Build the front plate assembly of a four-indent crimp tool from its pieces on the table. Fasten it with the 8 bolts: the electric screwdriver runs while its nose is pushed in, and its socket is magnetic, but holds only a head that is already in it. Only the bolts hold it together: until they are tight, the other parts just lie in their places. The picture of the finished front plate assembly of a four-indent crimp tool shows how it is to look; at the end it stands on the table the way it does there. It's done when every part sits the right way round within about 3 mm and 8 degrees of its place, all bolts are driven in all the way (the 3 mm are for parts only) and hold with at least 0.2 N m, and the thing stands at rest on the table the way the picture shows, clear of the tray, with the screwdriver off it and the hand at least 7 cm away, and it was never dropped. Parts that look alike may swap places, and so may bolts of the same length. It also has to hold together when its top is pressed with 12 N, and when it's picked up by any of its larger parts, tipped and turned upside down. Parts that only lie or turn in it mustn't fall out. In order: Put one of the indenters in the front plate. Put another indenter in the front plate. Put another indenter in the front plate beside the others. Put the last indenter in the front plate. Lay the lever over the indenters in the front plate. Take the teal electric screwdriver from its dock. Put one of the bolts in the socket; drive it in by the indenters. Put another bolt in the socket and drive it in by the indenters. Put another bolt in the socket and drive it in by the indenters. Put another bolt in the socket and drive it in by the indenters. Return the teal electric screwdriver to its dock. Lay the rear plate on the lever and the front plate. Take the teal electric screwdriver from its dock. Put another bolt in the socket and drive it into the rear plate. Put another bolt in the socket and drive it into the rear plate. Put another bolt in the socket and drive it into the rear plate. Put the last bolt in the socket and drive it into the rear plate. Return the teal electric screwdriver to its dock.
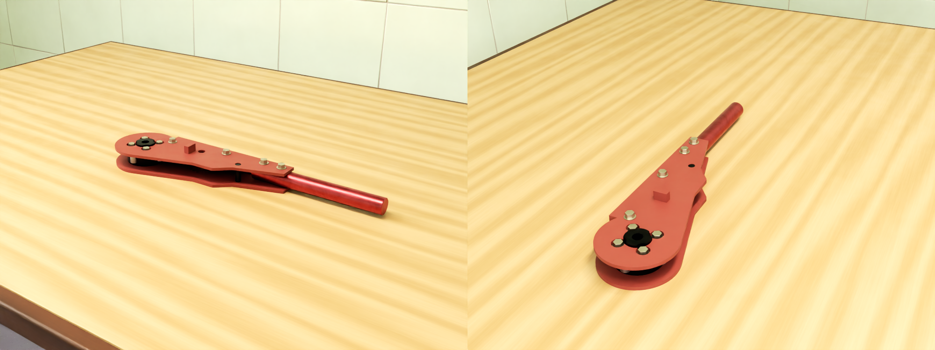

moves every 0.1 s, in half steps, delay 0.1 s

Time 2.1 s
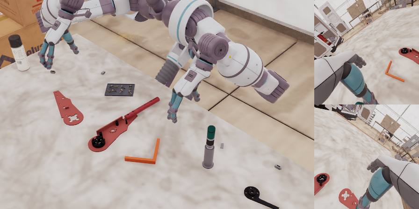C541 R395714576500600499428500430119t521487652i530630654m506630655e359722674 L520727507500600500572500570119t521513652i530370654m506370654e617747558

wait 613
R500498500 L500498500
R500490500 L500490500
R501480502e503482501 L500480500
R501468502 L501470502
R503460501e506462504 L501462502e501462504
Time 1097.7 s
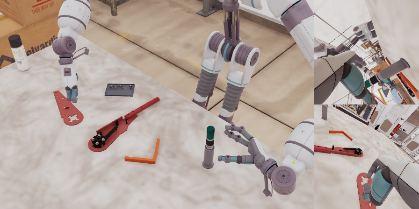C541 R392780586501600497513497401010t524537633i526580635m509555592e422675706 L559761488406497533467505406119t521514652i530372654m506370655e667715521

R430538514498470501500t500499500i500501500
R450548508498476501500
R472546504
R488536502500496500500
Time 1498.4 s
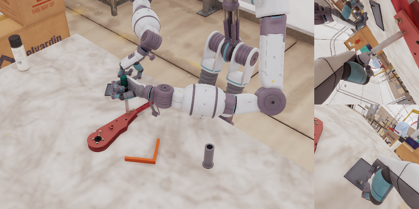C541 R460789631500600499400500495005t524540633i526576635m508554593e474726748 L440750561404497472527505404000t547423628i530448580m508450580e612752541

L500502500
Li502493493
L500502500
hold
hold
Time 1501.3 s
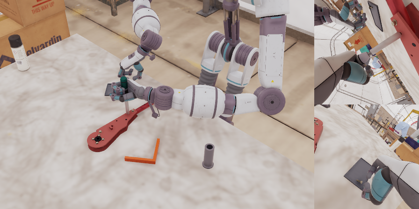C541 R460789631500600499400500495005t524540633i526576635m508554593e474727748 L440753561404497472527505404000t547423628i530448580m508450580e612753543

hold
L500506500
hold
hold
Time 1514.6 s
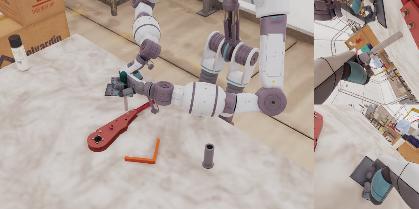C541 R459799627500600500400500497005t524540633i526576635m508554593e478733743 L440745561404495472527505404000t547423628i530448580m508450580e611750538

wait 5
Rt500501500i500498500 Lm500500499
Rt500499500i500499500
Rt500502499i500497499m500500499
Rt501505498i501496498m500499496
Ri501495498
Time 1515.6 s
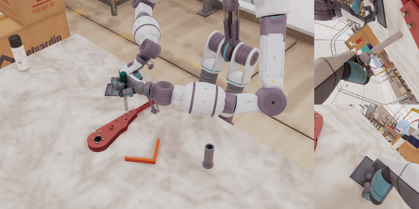C541 R458798627500600500400500497003t524541632i527574635m508554592e478733743 L440745561404495472528505404000t547423628i530448580m508450580e611750538

Rt500504499m500500496
Rt500503500i500497500m501500496
Ri500498500m501500496
R500502500m500500496
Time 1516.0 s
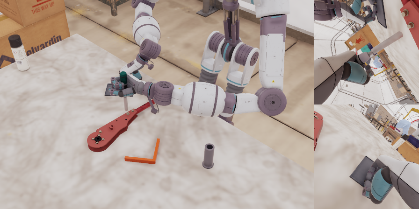C541 R458799627500600500400500497000t525546631i527570634m509554586e478733743 L440745561404495472528505404000t547423628i530448580m508450580e611750538

Rt500503500i500498500m500500496
Rt500503499i500497499m500500496
R500502500m500500497
Rt500503499i501496499m500501497
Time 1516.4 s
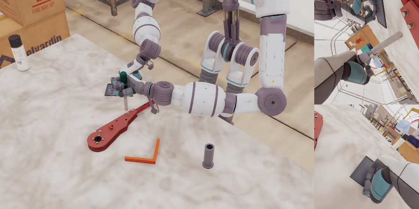C541 R458799626500600500400500497000t525548632i528569634m509554581e478733743 L440745561404495472528505404000t547423628i530448580m508450580e611750538

hold
R502502499m500502499
Rt500504499m500501499 Lm500499499
Ri500496498
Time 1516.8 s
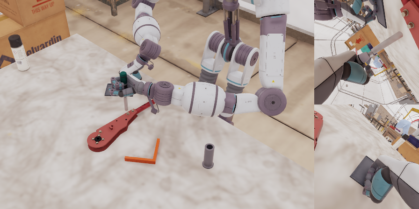C541 R458799626500600500400500497000t525548632i528568634m509555579e478734742 L440745561404495472528505404000t547423628i530448580m508450580e611750538

R501502502
hold
hold
hold
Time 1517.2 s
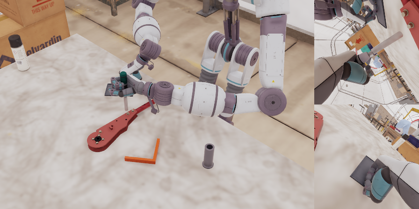C541 R459799626500600500400500497000t524548632i528568634m509556578e478734743 L440745561404495472528505404000t547423628i530448580m508450580e611750538

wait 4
Re704606495
hold
hold
hold
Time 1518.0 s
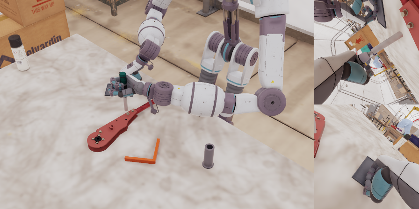C541 R459799626502600499400502497000t524548632i528568634m509556578e496744742 L440746561404495472527505404000t547423628i530448580m508450580e611750538

hold
hold
hold
Rt501504499
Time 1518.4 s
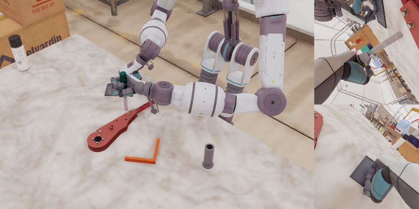C541 R458799627500600500400500497000t524548632i528568634m509556578e503747742 L439745561404495472527505404000t547423628i530448580m508450580e611750538

R502498499t502508497i502492496m500500502 Lm500500499
R500490500t503514493i503486492
R497476499t503517490i503483489m500500501
R497462499t503518490i503482489
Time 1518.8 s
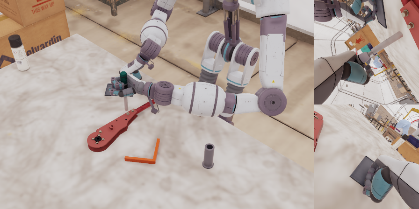C541 R458797627500600500400500497000t525549632i528568635m509556580e503747742 L440745561404495472528505404000t547423628i530448580m508450580e611750538

R499450496503496501500m500500499
R499440492505490502500
R495444487510480505500e453488490
R493462481513472506500
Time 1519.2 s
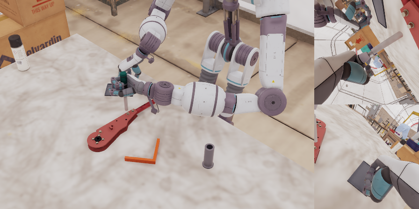C541 R458786625498600503400498490000t525549633i529567635m509556579e498746741 L440745561404495472528505404000t547423628i530448580m508450580e611750538

R490478478515466507500
R491484476518466508500
R493484477518466508500
R493484477516464509500
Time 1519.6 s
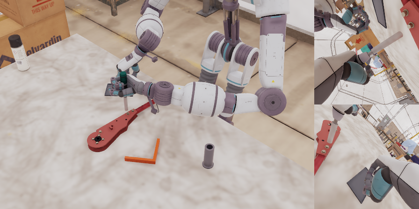C541 R456782621490599514406495467000t525549633i529567635m509556579e487743737 L440745561404495472528505404000t547423628i530448580m508450580e611750538

R491484478515464507500e447476490
R491484478515464507500
R491484478515464507500
R493484477516464509500
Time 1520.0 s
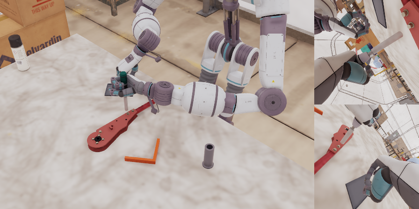C541 R454778617479596521418495443000t525549633i529567635m509556579e477738735 L440745561404495472528505404000t547423628i530448580m508450580e611750538

R494484479514466510500
R494484479514466510500
R494484479512464510500
R494484479511464513500
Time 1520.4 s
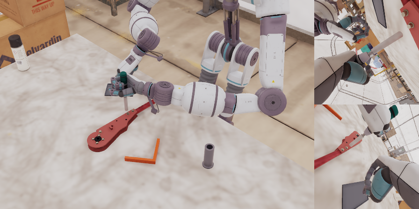C541 R452775613468591525433496426000t525549633i529567635m509556579e472736733 L440745561404495472528505404000t547423628i530448580m508450580e611750538

R495486481509464514500e465468503
R495486481508464514500
R493484481506464515500t503518490
R492486479505464518500
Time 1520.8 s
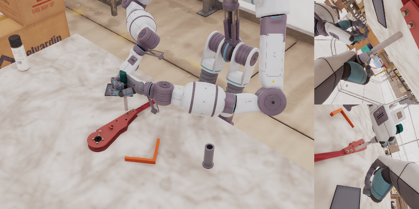C541 R450772609453586521454496411000t525549633i529567635m509556579e465730733 L440745561404495472528505404000t547423628i530448580m508450580e611750538

R493486481505464518500i503482488 Lm500499499
R494486483505464518500
R492484484503464518500
R492486484502464516500
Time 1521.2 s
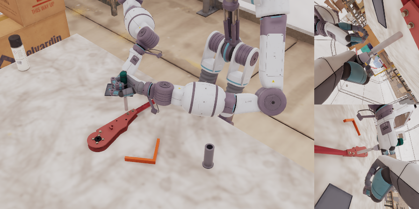C541 R448768604436577508482495402000t524549633i527567635m509556579e459722736 L440745561404495472528505404000t547423628i530448580m508450580e611750538

R492486486502466516500
R492486484502464516500
R492488484501464519500
R489488483498464518500e476452520
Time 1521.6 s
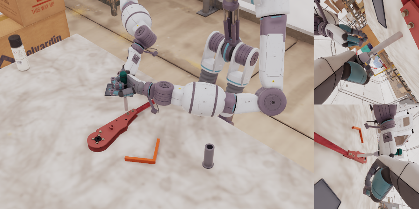C541 R446765600427568492507496400000t524549633i527567635m509556579e454714739 L440745561404495472528505404000t547423628i530448580m508450580e611750538

R490488485497464516500
R488486485496464517500
R488484485494464517500 L500490500
R490488485493464515500 L500478500
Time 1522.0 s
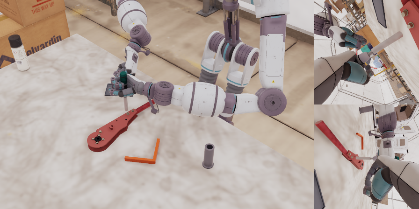C541 R444762596424559474529496404000t524549633i527567635m509556579e451707742 L440745561404495472528505404000t547423628i530448580m508450580e611750538

R488486485491462516500 L498462501m500500498
R486486486489462515500 L493446505
R487488488490466512500 L488438507
R489492489491472510500 L480438514
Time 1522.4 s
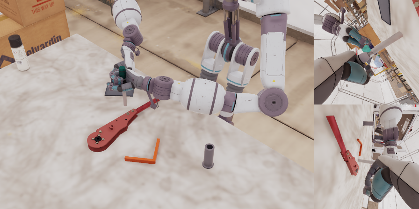C541 R441759591428547450555495417000t524549633i527567635m509556579e449698747 L438735562404495472528505404000t547423628i530448580m508450580e607739524

R489492489491476510500t504517490 L476446516
R489492489491476510500 L470440518501502497500e439406429
R489488487489470511500 L463428521
R486486486488466513500 L457418527
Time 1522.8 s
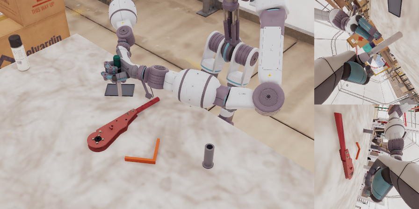C541 R440756588435538434570495429000t525549633i527567635m509556579e451698749 L432722566404495472528505404000t547423628i530448580m508450580e595720509

R486490486488464513500 L453414529501500497500m500499499
R483490483488464513500 L452416531e410384455
R483488483488466513500 L453418529500500496500
R483488483488468513500 L459438526
